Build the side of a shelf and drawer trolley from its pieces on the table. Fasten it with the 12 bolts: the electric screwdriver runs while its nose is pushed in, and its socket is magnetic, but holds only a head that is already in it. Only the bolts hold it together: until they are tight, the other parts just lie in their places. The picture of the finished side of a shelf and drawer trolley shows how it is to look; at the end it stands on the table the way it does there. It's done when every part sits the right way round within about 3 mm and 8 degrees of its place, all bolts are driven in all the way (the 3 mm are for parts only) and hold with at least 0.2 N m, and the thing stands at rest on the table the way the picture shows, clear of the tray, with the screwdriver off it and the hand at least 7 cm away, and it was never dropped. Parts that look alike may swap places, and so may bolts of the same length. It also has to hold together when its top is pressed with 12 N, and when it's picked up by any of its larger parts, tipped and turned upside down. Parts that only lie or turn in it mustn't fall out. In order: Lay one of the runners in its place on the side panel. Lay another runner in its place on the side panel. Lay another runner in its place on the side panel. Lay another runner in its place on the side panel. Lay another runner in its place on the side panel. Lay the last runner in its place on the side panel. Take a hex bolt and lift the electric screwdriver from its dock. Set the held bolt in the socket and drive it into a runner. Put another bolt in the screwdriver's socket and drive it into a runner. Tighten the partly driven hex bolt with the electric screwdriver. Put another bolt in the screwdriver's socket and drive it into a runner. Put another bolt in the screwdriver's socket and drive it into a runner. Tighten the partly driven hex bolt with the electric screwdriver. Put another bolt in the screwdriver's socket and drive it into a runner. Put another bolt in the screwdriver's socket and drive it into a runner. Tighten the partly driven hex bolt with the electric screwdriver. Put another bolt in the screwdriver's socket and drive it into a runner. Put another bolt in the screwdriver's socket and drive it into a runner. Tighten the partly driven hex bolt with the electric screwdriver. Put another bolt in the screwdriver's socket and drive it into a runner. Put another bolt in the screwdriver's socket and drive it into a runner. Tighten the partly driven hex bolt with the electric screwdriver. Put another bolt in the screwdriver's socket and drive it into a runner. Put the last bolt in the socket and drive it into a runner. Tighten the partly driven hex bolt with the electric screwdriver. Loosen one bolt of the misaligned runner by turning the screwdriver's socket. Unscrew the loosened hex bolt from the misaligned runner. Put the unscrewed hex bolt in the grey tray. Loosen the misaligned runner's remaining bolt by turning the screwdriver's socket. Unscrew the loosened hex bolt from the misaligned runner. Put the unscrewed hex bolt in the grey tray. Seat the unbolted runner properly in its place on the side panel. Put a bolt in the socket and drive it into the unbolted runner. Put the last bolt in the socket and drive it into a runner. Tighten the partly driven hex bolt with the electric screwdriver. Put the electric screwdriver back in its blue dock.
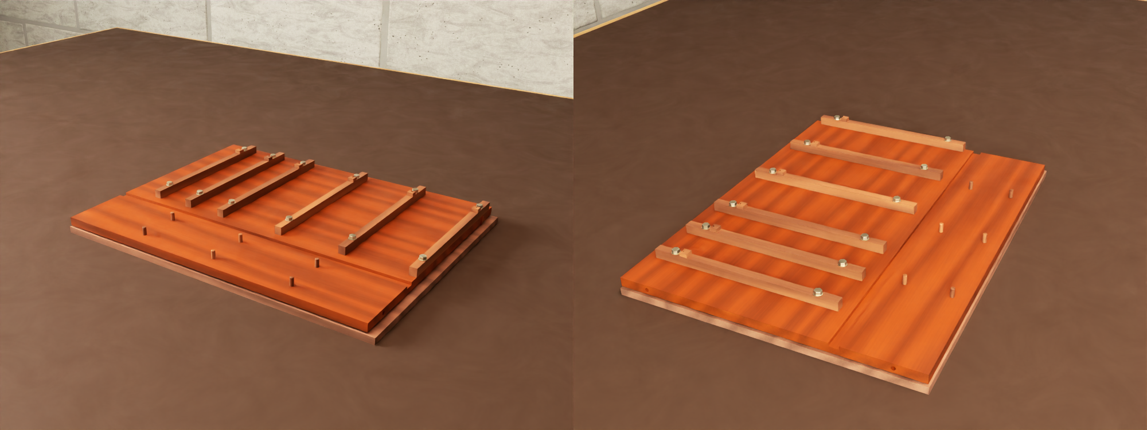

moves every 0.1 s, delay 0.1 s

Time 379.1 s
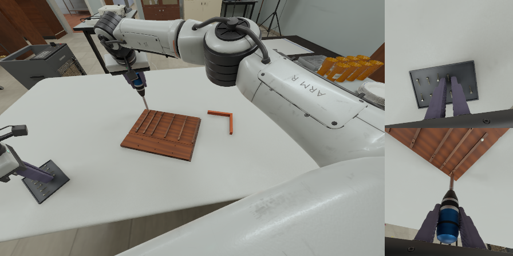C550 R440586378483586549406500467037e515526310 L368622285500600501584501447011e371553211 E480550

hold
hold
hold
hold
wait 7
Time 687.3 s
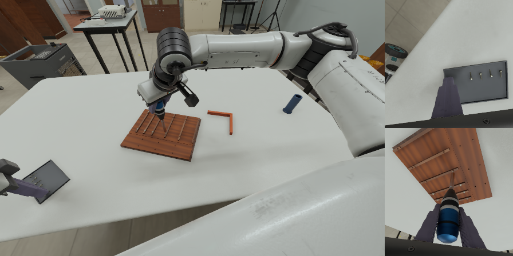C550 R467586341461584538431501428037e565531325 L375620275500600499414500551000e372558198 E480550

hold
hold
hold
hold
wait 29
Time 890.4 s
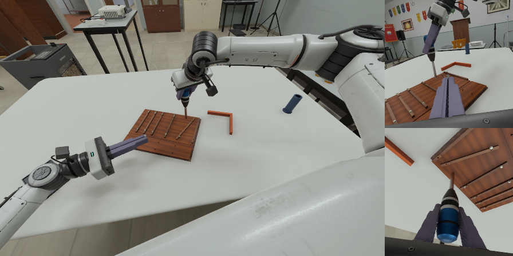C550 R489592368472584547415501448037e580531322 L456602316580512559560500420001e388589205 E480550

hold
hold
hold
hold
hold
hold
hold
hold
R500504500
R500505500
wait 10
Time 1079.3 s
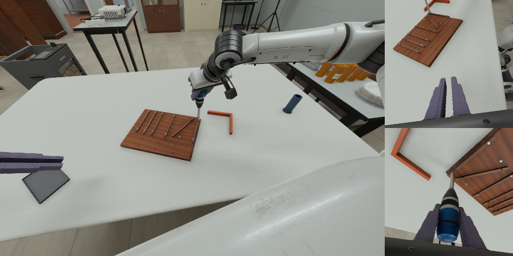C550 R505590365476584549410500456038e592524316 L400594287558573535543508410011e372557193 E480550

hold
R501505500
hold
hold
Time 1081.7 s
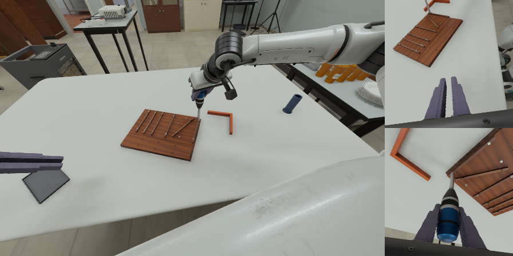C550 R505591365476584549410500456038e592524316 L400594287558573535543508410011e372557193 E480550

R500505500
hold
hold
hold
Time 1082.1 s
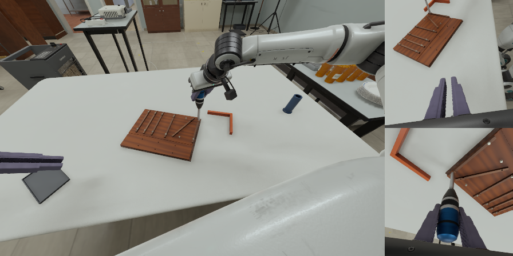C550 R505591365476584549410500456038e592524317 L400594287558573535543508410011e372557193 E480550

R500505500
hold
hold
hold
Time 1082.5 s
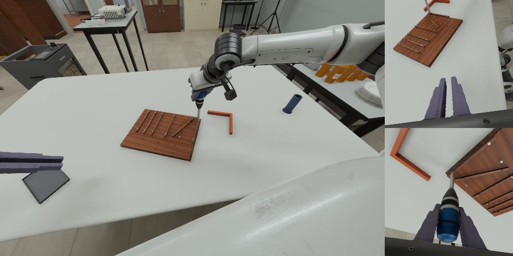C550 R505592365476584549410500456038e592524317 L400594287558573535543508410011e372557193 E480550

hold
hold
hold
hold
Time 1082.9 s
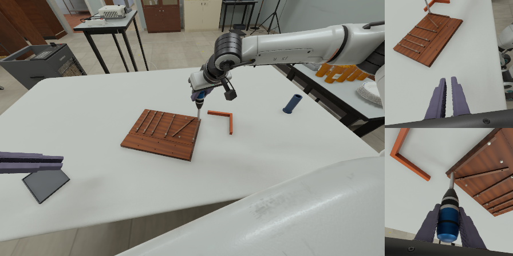C550 R505592365476584549410500456038e592524317 L400594287558573535543508410011e372557193 E480550

hold
hold
hold
hold
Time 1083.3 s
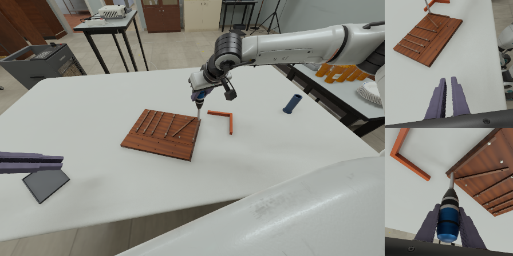C550 R505592365476584549410500456038e592524317 L400594287558573535543508410011e372557193 E480550

hold
hold
hold
hold
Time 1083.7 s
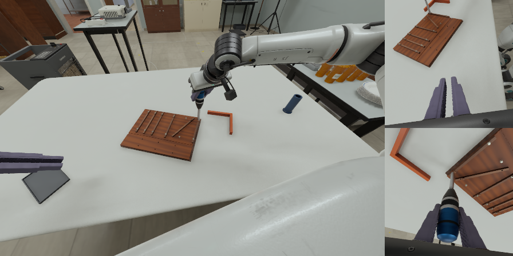C550 R505592365476584549410500456038e592524317 L400594287558573535543508410011e372557193 E480550

hold
hold
hold
hold
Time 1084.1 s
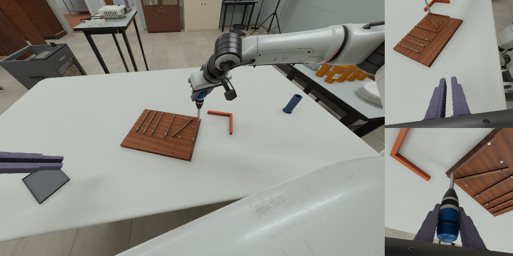C550 R505592365476584549410500456038e592524317 L400594287558573535543508410011e372557193 E480550

hold
hold
hold
hold
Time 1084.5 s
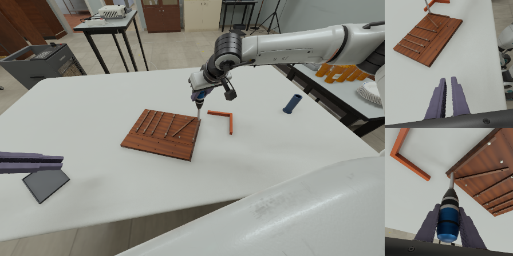C550 R505592365476584549410500456038e592524317 L400594287558573535543508410011e372557193 E480550

hold
hold
hold
hold
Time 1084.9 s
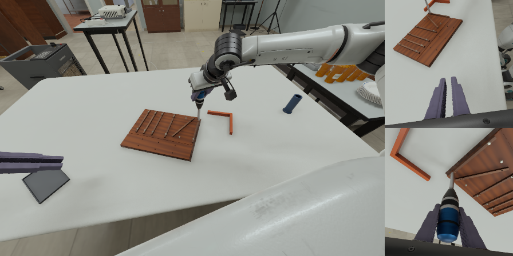C550 R505592365476584549410500456038e592524317 L400594287558573535543508410011e372557193 E480550

hold
hold
hold
hold
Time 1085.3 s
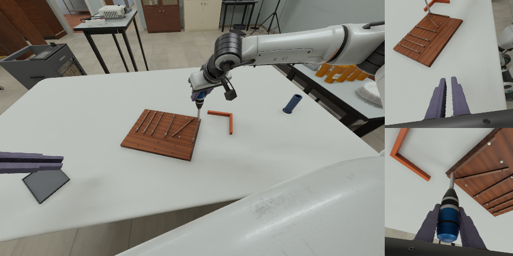C550 R505592365476584549410500456038e592524317 L400594287558573535543508410011e372557193 E480550

hold
hold
hold
hold
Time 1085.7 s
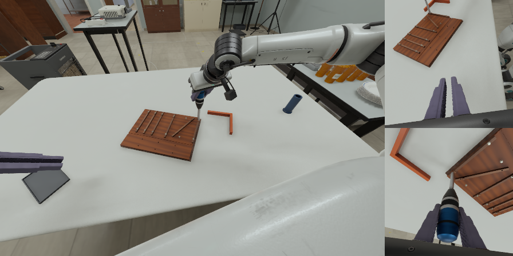C550 R505592365476584549410500456038e592524317 L400594287558573535543508410011e372557193 E480550

hold
hold
hold
hold
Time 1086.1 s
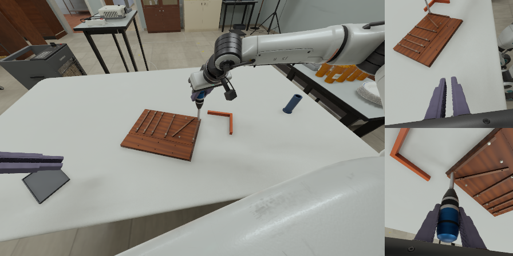C550 R505592365476584549410500456038e592524317 L400594287558573535543508410011e372557193 E480550

hold
hold
hold
hold
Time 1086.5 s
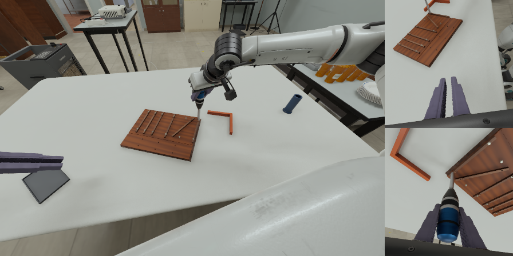C550 R505592365476584549410500456038e592524317 L400594287558573535543508410011e372557193 E480550

hold
hold
hold
hold
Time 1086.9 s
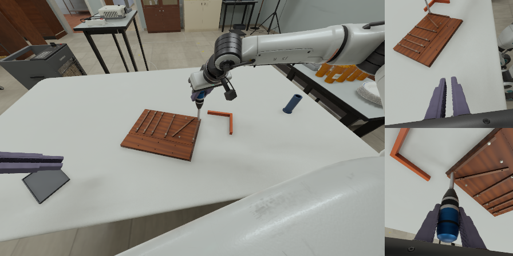C550 R505592365476584549410500456038e592524317 L400594287558573535543508410011e372557193 E480550

hold
hold
hold
hold
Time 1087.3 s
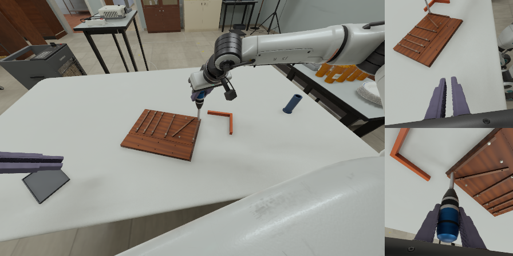C550 R505592365476584549410500456038e592524317 L400594287558573535543508410011e372557193 E480550

hold
hold
hold
hold
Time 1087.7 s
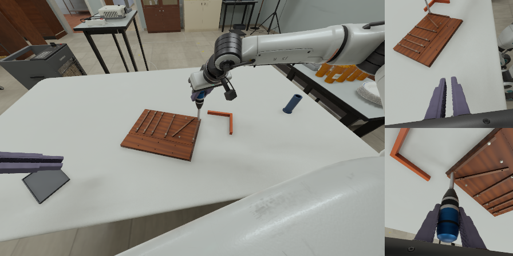C550 R505592365476584549410500456038e592524317 L400594287558573535543508410011e372557193 E480550

hold
hold
hold
hold
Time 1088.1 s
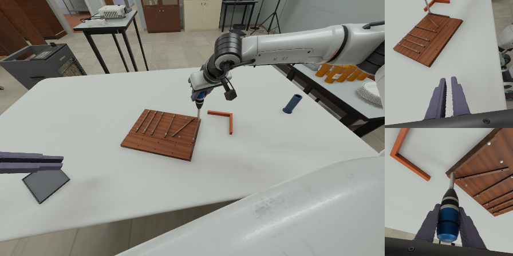C550 R505592365476584549410500456038e592524317 L400594287558573535543508410011e372557193 E480550

hold
hold
hold
hold
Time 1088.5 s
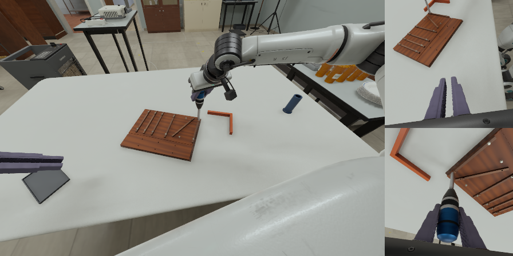C550 R505592365476584549410500456038e592524317 L400594287558573535543508410011e372557193 E480550

hold
hold
hold
hold
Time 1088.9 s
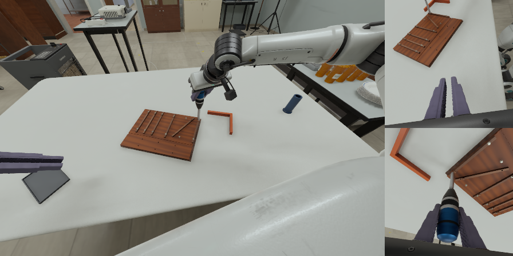C550 R505592365476584549410500456038e592524317 L400594287558573535543508410011e372557193 E480550

hold
hold
hold
hold
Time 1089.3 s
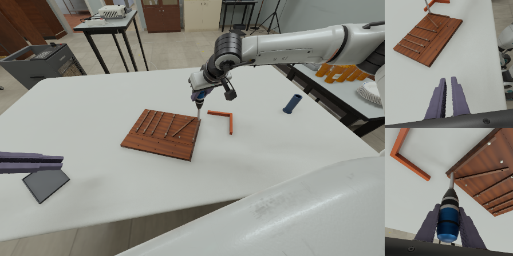C550 R505592365476584549410500456038e592524317 L400594287558573535543508410011e372557193 E480550

hold
hold
hold
hold
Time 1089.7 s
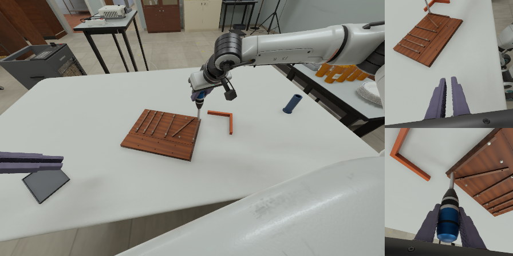C550 R505592365476584549410500456038e592524317 L400594287558573535543508410011e372557193 E480550

hold
R499503499501500499500
R495500496504500496500e488493504
R491499493507500492500
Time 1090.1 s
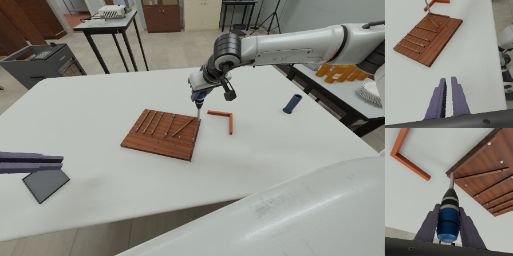C550 R505591364477583551410502456038e592524317 L399594287558573535543508410011e372557193 E480550

R489501491509500489500
R488503490510500489500
R489503489510500489500
R490503490509500489500
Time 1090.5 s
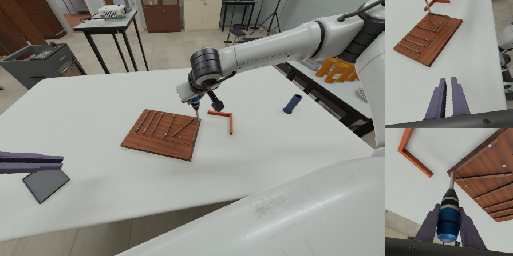C550 R500591360490578562412522458038e580520320 L400594287558573535543508410011e372557193 E480550

R492503492508500491500
R495500495506500493500
R498493499
R501487498500501499500
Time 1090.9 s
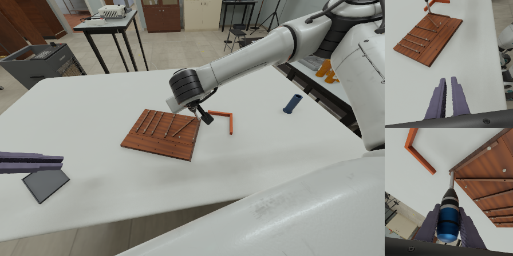C550 R497591357498571570415536461038e566518322 L400595287558573534543508410011e372557192 E480550

R502488490497503504500
R502491481495506508500
R503493476493509511500
R504492474492509512500
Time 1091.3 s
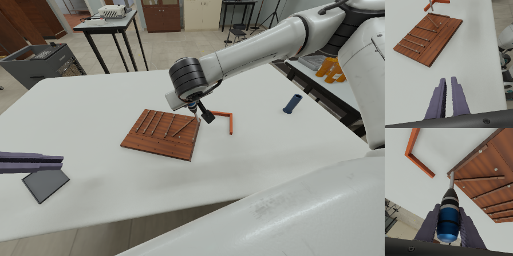C550 R498587351497575566410527465038e568516321 L400594287559573535543508410011e372557192 E480550

R504491474492509512500
R504492475492509511500
R503496478493508510500
R502502484495506508500
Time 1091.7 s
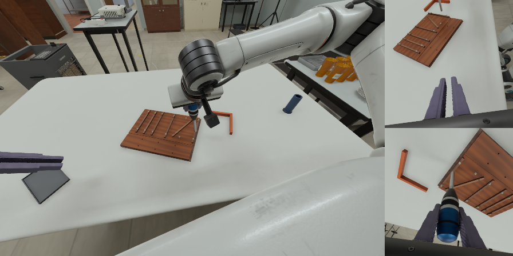C550 R500585339492582557403507476038e575516320 L400594287559573535543508410011e372557192 E480550

R501510491497504504500
R501512496
R500507498
R500501499
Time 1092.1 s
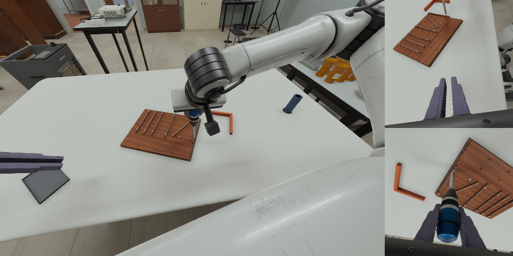C550 R501589335490584554402501481038e577519320 L400595287559573535543508410011e372557192 E480550

hold
R500499500500500501500
hold
hold
hold
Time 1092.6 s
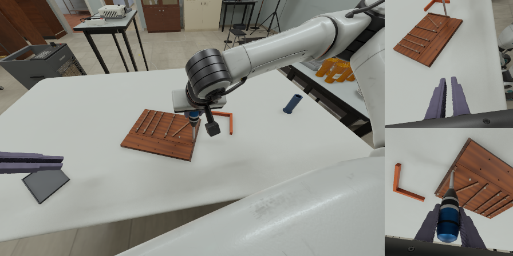C550 R501589336489584554402500481038e577519320 L400594287558573535543508410011e372557192 E480550

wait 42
R500500499
R499502498e498497500
R500502498
R500501499
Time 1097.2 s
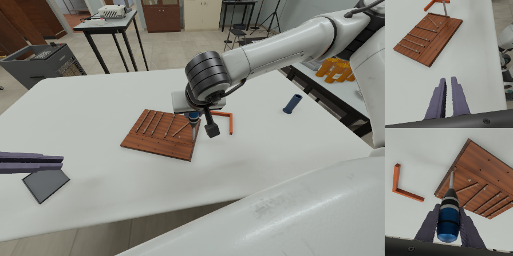C550 R500590335489583554402500481038e577519321 L400595287558573535543508410011e372557192 E480550

R501501500
R500501500
hold
hold
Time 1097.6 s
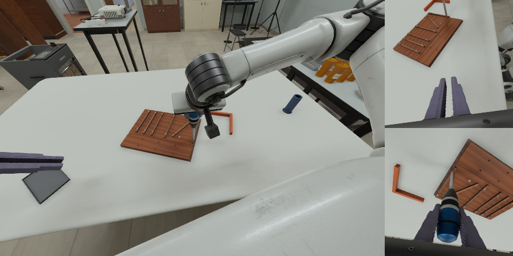C550 R500590335489583554402500481038e577519321 L400595287558573535543508410011e372557192 E480550

hold
hold
hold
hold
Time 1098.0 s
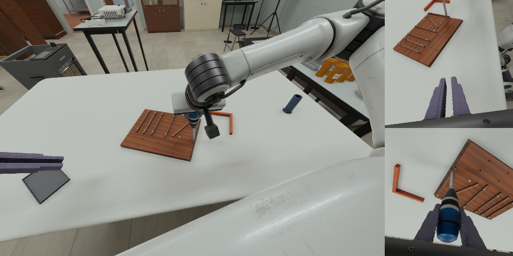C550 R500590335489583554402500481038e577519321 L400595287558573535543508410011e372557192 E480550

hold
hold
hold
hold
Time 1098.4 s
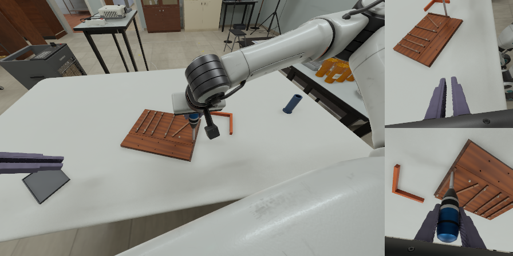C550 R500590335489584554402500481038e577519321 L400595287559573535543508410011e372557192 E480550

hold
hold
hold
hold
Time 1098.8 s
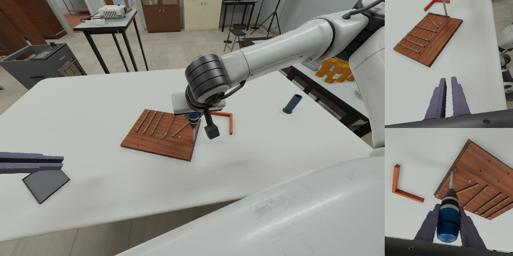C550 R500590335489584554402500481038e577519321 L400595287558573535543508410011e372557192 E480550

hold
hold
hold
hold
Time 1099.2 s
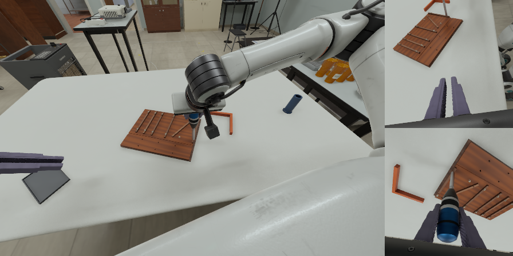C550 R500590335489584554402500481038e577519321 L400595287558573535543508410011e372557192 E480550

hold
hold
hold
hold
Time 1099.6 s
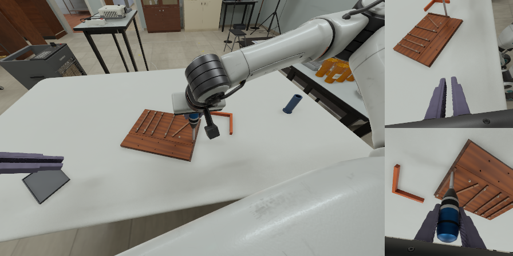C550 R500590335489584554402500481038e577519321 L400595287558573535543508410011e372557192 E480550

hold
hold
hold
hold
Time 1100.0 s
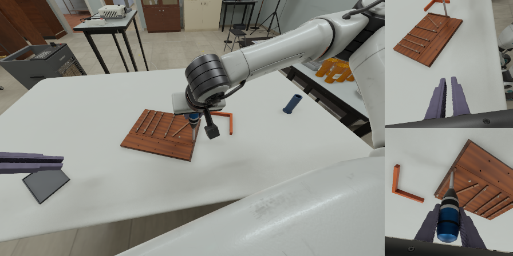C550 R500590335489584554402500481038e577519321 L400595287558573535543508410011e372557192 E480550

hold
hold
hold
hold
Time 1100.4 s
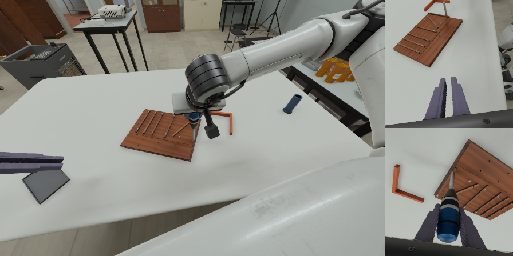C550 R500590335489584554402500481038e577519321 L400595287558573535543508410011e372557192 E480550

hold
hold
hold
hold
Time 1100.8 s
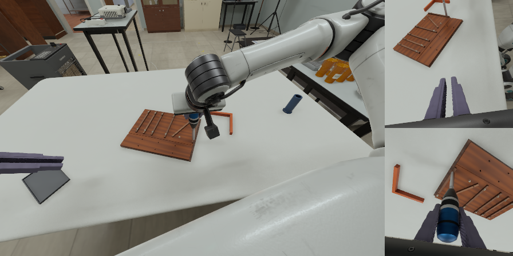C550 R500590335489584554402500481038e577519321 L400595287558573535543508410011e372557192 E480550

hold
hold
hold
hold
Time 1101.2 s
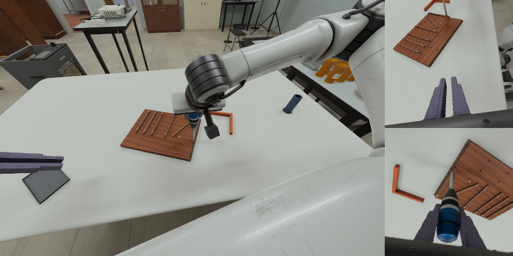C550 R500590335489584554402500481038e577519321 L400595287558573535543508410011e372557192 E480550

hold
hold
hold
hold
hold
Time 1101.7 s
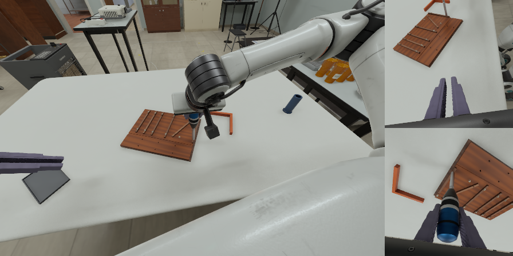C550 R500590335489584554402500481038e577519321 L400595287558573535543508410011e372557192 E480550

hold
hold
hold
hold
